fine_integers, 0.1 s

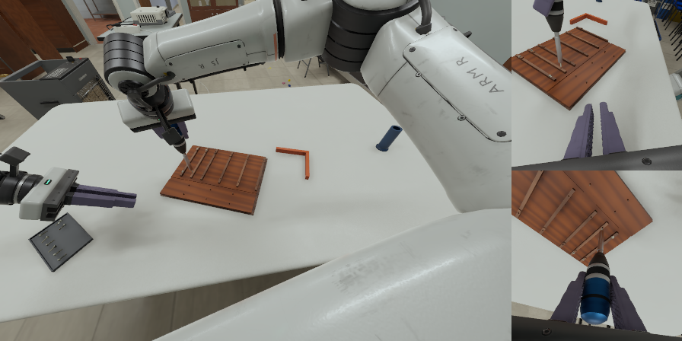R 585 54 181, 53 3 -85, -7 100 0, 37. L 480 214 84, -6 -78 -62, -97 -10 23, 12. Base. Head -20 50. Camera 143 -26 492, 60 -22 -77, -34 -94 0
58470,5415,18139,-938,25837,213,3729,47990,21419,8429,18079,-14521,6290,1202,0,0,0,-3480,8743

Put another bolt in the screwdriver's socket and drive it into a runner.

58342,5404,18057,-987,25847,279,2744,48447,24710,7986,19570,-14620,5208,1202,2,8,0,-3478,8744
